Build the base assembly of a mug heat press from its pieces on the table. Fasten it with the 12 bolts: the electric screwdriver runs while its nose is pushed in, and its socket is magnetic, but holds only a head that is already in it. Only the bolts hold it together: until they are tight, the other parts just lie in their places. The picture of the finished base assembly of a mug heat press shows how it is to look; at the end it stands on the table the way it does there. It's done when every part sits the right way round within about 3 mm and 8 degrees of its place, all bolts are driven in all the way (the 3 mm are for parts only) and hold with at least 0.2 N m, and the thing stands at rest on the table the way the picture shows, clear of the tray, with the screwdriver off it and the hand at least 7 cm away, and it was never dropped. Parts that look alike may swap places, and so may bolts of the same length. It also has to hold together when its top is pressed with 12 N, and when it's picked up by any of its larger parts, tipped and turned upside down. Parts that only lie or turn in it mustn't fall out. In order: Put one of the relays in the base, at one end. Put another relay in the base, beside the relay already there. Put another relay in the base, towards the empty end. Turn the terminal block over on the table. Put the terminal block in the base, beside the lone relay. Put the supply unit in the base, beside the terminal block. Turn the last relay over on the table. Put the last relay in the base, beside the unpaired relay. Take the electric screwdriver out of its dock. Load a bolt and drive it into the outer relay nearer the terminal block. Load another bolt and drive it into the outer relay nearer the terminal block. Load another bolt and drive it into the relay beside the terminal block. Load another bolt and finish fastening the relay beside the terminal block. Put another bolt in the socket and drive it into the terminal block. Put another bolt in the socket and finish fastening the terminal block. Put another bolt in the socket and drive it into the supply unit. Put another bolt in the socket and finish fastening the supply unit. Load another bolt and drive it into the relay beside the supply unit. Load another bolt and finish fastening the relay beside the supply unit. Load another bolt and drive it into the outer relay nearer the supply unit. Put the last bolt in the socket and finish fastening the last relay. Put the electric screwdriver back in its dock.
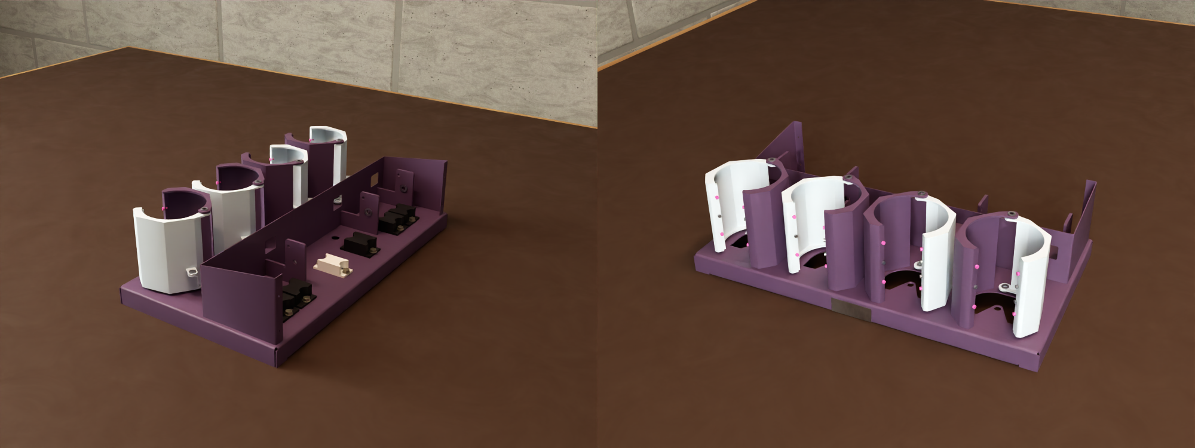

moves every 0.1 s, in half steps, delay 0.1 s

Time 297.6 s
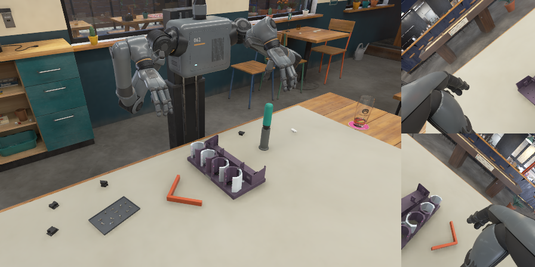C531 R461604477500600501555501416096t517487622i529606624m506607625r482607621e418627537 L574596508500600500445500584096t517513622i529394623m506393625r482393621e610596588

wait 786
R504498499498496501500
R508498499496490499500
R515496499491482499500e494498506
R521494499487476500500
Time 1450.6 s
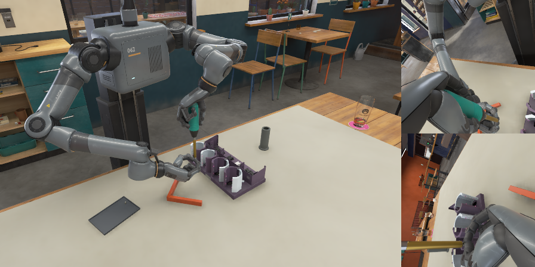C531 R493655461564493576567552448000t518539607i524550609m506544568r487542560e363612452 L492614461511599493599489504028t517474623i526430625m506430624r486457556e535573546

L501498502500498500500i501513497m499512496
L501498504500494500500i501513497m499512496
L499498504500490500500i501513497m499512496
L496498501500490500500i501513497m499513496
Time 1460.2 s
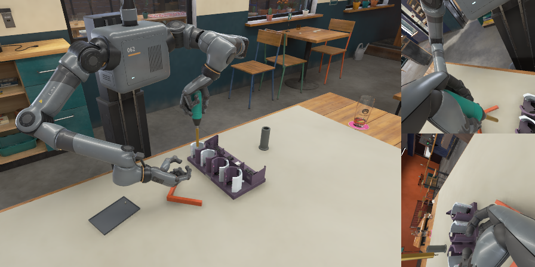C531 R480652450563495577568552448010t518528607i526565609m506544575r487540567e355608455 L495604468510599493599490500028t517474623i526429624m506430624r486457556e538570552

R415478456477476514500 L545510592500512500500i501513497m499512496
R415490456470470517500 L545526592500510500500i501513497m499512496
R417500457464466517500 L542542589503510501500i501513497m499512496
R423510461459462516500e497444478 L538558580503512501500i501513497m499512496
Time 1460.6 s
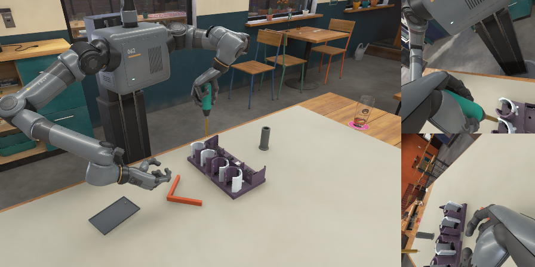C531 R460648439547520586571550450010t518528607i526565609m506544575r487540567e346591449 L506607490510599491599489492028t517474623i526429624m506430624r486457556e543571575

R431516467455460516500 L534570568502512499500i501513497m499512495
R441518470451458513500 L527578554502510499500i501513497m499513495
R449522475452458508500 L518578540502508499500i501513497m499513495e492518537
R455524480451460504500 L511564526502508499500i501513497m499512496
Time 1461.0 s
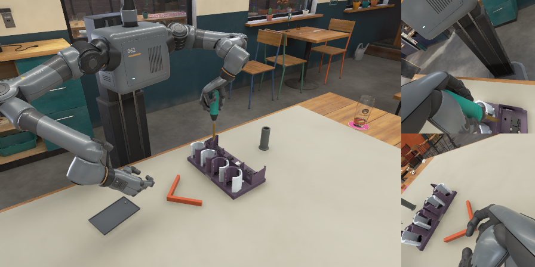C531 R446652433521549585578543455010t518528607i526565609m506544575r487540567e346583446 L512621502509599491598490484028t517474623i526430624m506430624r486457556e542575586

R458526483450460503500 L505546515500506500500i501513497m499512496
R462528488451460498500 L500528506i501513497m499512496
R467528490453460493500 L501510502i501513497m499512496
R470532493454460489500 Li501513497m499512496
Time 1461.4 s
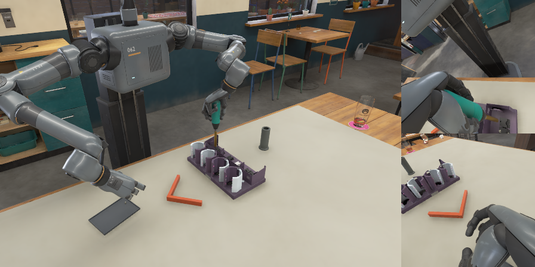C531 R436659428497577563590530467010t518528607i526565609m506544575r487540567e345577446 L514632506509599491597490480028t517474623i526430624m506430624r486457556e541578589

R473536497452460485500 Li501513497m499512495
R478536497453462480500 Li501513497m499513495
R481536500457462479500 Li501513497m499513496
R486534503463466479500 Li501513497m499512496
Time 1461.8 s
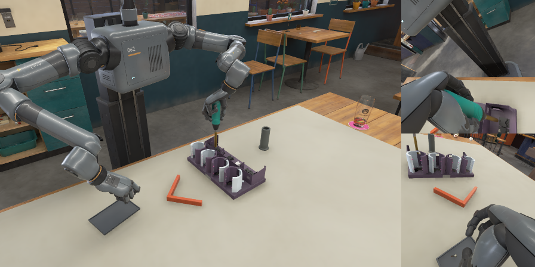C531 R430667426493595531599511489010t518528607i526565609m506544575r487540567e341575450 L514633506509599491597490480028t517474623i526430624m506430624r486457556e541578589

R490530501469470479500 Li501513497m499512496
R494522500479478482500 Li501513497m499512495
R496516499485486488500 Li501513497m499513495
Li501513497m499513495
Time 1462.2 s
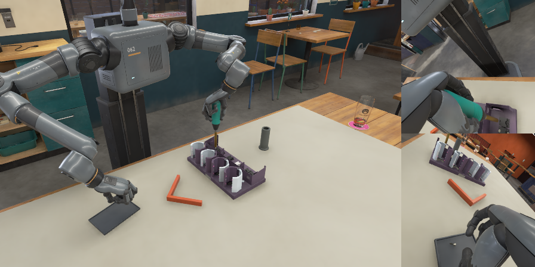C531 R428673425503600507599496510010t518528607i526565609m506544575r487540567e337580455 L514633506509599491597490480028t517474623i526430624m506430624r486457556e541578589

R499502503497498499500 Li501513497m499512496
Li501513497m499512496
Li501513497m499512496
Li501513497m499512496
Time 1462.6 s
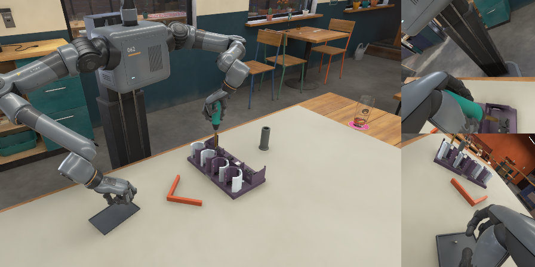C531 R428675425506600504599494513010t518528607i526565609m506544575r487540567e337580456 L514633506509599491597490480028t517474623i526430624m506430624r486457556e541578589

Li501513497m499512495
Li501513497m499512495
Li501513497m499512496
Li501513497m499512496
Li501513497m499512496
Li501513497m499512496
Li501513497m499512496
Li501513497m499512496
Li501513497m499513496
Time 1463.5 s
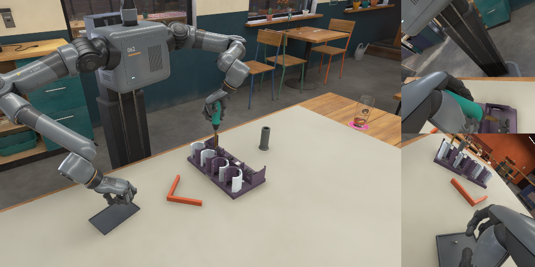C531 R428675425505600504599494513010t518528607i526565609m506544575r487540567e337580456 L514633506509599491597490480028t517474623i526430624m506430624r486457556e541578589

Li501513497m499513496
Li501513497m499513495
Li501513497m499512495
Li501513497m499512495
Li501513497m499512496
Li501513497m499512496
Li501513497m499512496
Li501513497m499512495
Li501513497m499512495
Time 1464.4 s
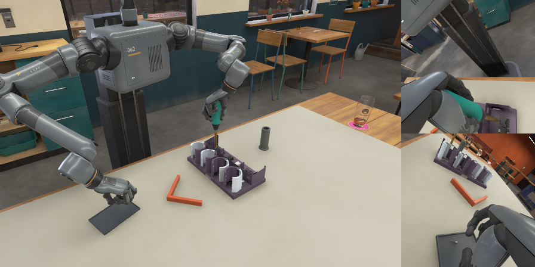C531 R428675425505600504599494513010t518528607i526565609m506544575r487540567e337580456 L514633506509599491597490480028t517474623i526430624m506430624r486457556e541578589

Li501513497m499512496
Li501513497m499512496
Li501513497m499512496
Li501513497m499512496
Li501513497m499512496
Li501513497m499512496
Li501513497m499513496
Li501513497m499513496
Li501513497m499513495
Li501513497m499512495
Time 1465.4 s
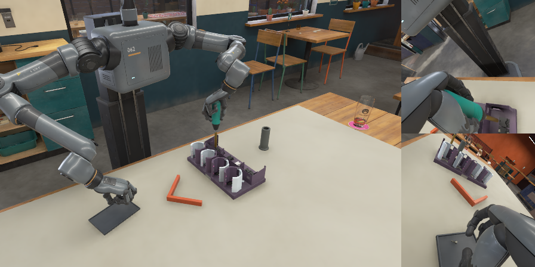C531 R428675425505600504599494513010t518528607i526565609m506544575r487540567e337580456 L514633506509599491597490480028t517474623i526430624m506430624r486457556e541578589

Li501513497m499512495
Li501513497m499512496
Li501513497m499512496
Li501513497m499512496
Li501513497m499512495
Li501513497m499512495
Li501513497m499512496
Li501513497m499512496
Li501513497m499512496
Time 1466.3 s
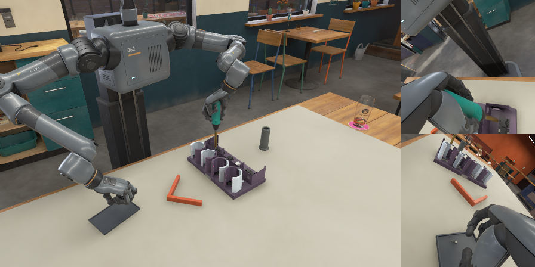C531 R428675425505600504599494513010t518528607i526565609m506544575r487540567e337580456 L514633506509599491597490480028t517474623i526430624m506430624r486457556e541578589

Li501513497m499512496
Li501513497m499512496
Li501513497m499512496
Li501513497m499513496
Li501513497m499513495
Li501513497m499513495
Li501513497m499512495
Li501513497m499512496
Li501513497m499512496
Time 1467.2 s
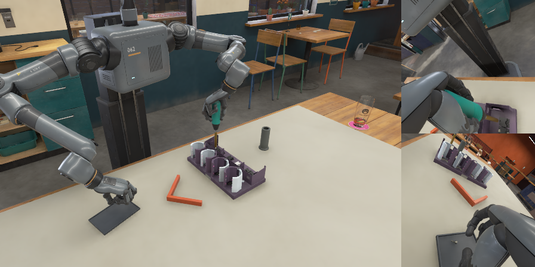C531 R428675425505600504599494513010t518528607i526565609m506544575r487540567e337580456 L514633506509599491597490480028t517474623i526430624m506430624r486457556e541578589

Li501513497m499512496
Li501513497m499512495
Li501513497m499512495
Li501513497m499512496
Li501513497m499512496
Li501513497m499512496
Li501513497m499512496
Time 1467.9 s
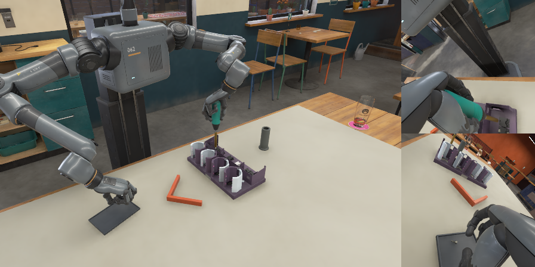C531 R428675425505600504599494513010t518528607i526565609m506544575r487540567e337580456 L514633506509599491597490480028t517474623i526430624m506430624r486457556e541578589

Li501513497m499512496
Li501513497m499512496
Lt502474491i501513497m499513495
Li501513497m499513495
Li501513497m499512496
Li501513497m499512496
Li501513497m499513496
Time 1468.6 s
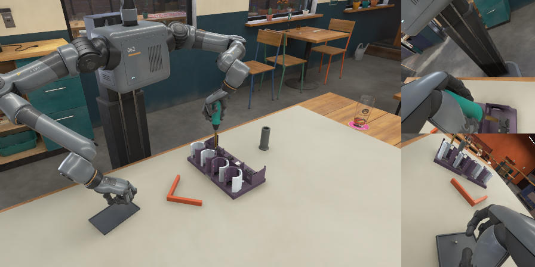C531 R428675425505600504599494513010t518528607i526565609m506544575r487540567e337580456 L514633506509599491597490480028t517474623i526430624m506430624r486457556e541578589

Li501513497m499513495
Lt503474491i501513497m499513495
Li501513497m499513495
Li501513497m499512496
Li501513497m499512496
Li501513497m499512496
Li501513497m499513495
Li501513497m499513495
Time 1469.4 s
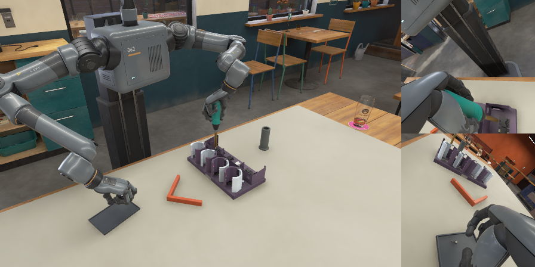C531 R428675425505600504599494513010t518528607i526565609m506544575r487540567e337580456 L514633506509599491597490480028t517474623i526430624m506430624r486457556e541578589

Li501513497m499513495
Li501513497m499512496
Li501513497m499512496
Li501513497m499512496
Li501513497m499513495
Li501513497m499513495
Li501513497m499513495
Li501513497m499512496
Li501513497m499512496
Li501513497m499512496
Li501513497m499513495
Li501513497m499513495
Li501513497m499513495
Li501513497m499512496
Li501513497m499512496
Li501513497m499512496
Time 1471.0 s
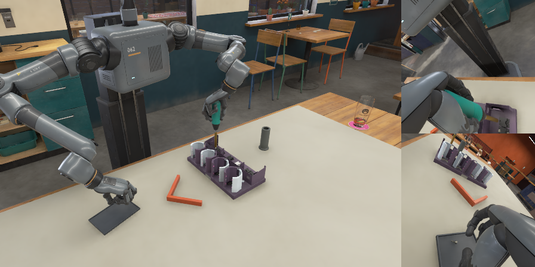C531 R428675425505600504599494513010t518528607i526565609m506544575r487540567e337580456 L514633506509599491597490480028t517474623i526430624m506430624r486457556e541578589

Li501513497m499513495
Li501513497m499513495
Li501513497m499513495
Li501513497m499512496
Li501513497m499512496
Li501513497m499512496
Li501513497m499513495
Li501513497m499513495
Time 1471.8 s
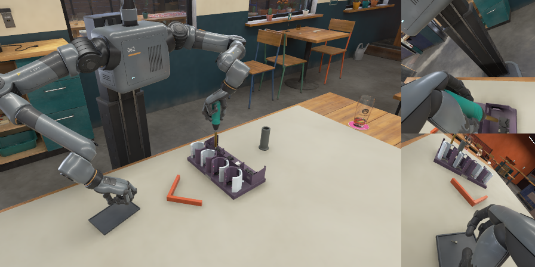C531 R428675425505600504599494513010t518528607i526565609m506544575r487540567e337580456 L514633506509599491597490480028t517474623i526430624m506430624r486457556e541578589

Li501513497m499513495
Li501513497m499512496
Li501513497m499512496
Li501513497m499512496
Li501513497m499513495
Li501513497m499513495
Li501513497m499513495
Li501513497m499512496
Li501513497m499512496
Li501513497m499512496
Li501513497m499513495
Li501513497m499513495
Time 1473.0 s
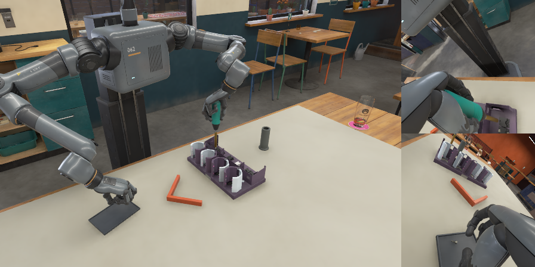C531 R428675425505600504599494513010t518528607i526565609m506544575r487540567e337580456 L514633506509599491597490480028t517474623i526430624m506430624r486457556e541578589

Li501513497m499513495
Li501513497m499512496
Li501513497m499512496
Li501513497m499512496
Li501513497m499513495
Li501513497m499513495
Li501513497m499513495
Li501513497m499512496
Li501513497m499512496
Li501513497m499512496
Li501513497m499513495
Li501513497m499513495
R501502502 L498500501i501513497m499513495
R498506505 L499502503i501513497m499512496
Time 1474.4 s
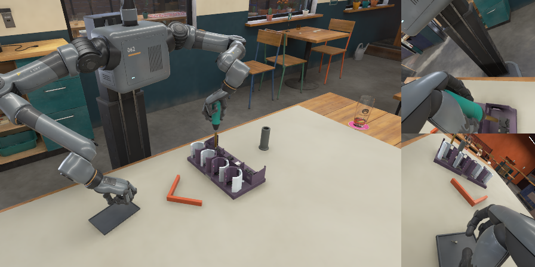C531 R428675425505600504599494513010t518528607i526565609m506544575r487540567e337580456 L514633506509599491597490480028t517474623i526430624m506430624r486457556e541578589

R497512510 L499506503i501513497m499512496
R496518512 L500510500i501513497m499512496
R495520510 L500512500i501513497m499513495
R496516506 L500510500i501513497m499513495
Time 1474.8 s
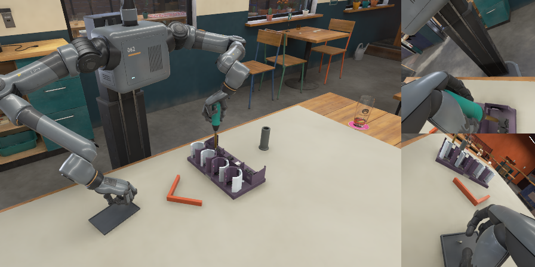C531 R427677427505600504599494513010t518528607i526565609m506544575r487540567e337582457 L514635506509599491597490480028t517474623i526430624m506430624r486457556e541579589

R496510501 L500506500t504474491i501513497m499513495
R496506499 L500504500i501513497m499512496
R493504498 Li501513497m499512496
R489500498 L500500500i501513497m499512496
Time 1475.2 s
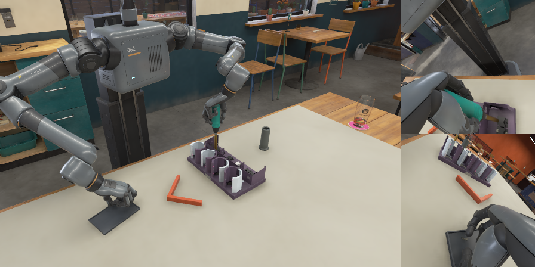C531 R426680428505600504599494513010t518528607i526565609m506544575r487540567e337583457 L514637506509599491597490480028t518474623i526429624m506430624r486457556e540580589

R488498496 L501498502t502474491i501513497m499512496
R488500496 L499498504i501513497m499512496
R489500498 Li501513497m499512496
R489500498 L496498499i501513497m499512495
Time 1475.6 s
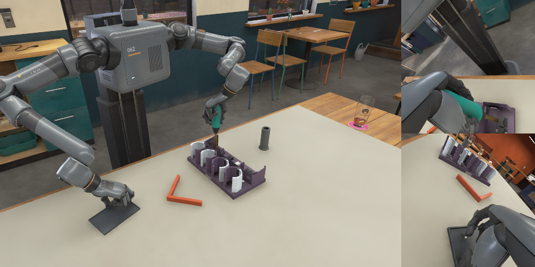C531 R424680427505600504599494513010t518528607i526565609m506544575r487540567e336583458 L514637506509599491597490480028t518474623i526429625m506430624r486457556e540580589

R490498497 Li501513497m499513495
R490496497 L501498497i501513497m499512496
R494490496e499488496 L504498499i501513497m499512496
R500480494 L501498504i501513497m499512496
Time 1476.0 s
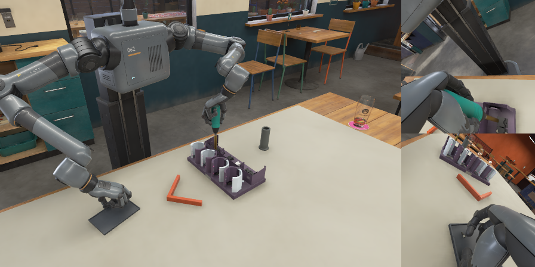C531 R421679426505600504599494513010t518528607i526565609m506544575r487540567e335581459 L514637506509599491597489480028t517474623i526429625m506430624r486457556e540580589

R504474494 L498498505i501513497m499512496
R504478494 L496498501i501513497m499512496
R504484494 L497498497i501513497m499512496
R503492497 L501498497i501513497m499512496
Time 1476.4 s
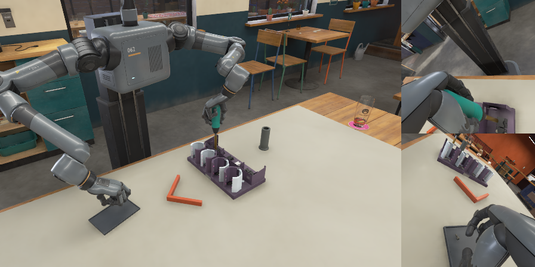C531 R422675425505600504599494513010t518528607i526565609m506544575r487540567e335579458 L514637507509599491597490480028t517474623i526429625m506430624r486457556e540580590

L504498501i501513497m499512496
L501496504i501513497m499512495
L497498503i501513497m499513495
L498500501i501513497m499513496
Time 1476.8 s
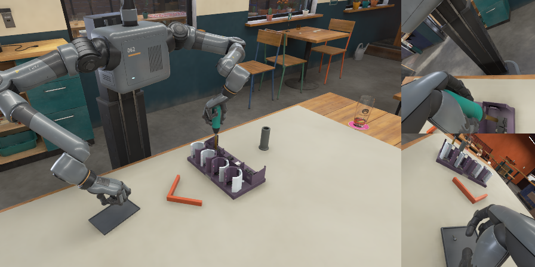C531 R423674424505600504599494513010t518528607i526565609m506544575r487540567e335578458 L514638506509599491597490480028t517474623i526429625m506430624r486457556e540580589

L499502498i501513497m499512496
Li501513497m499512496
Li501513497m499512495
Lt502474491i501513497m499512495
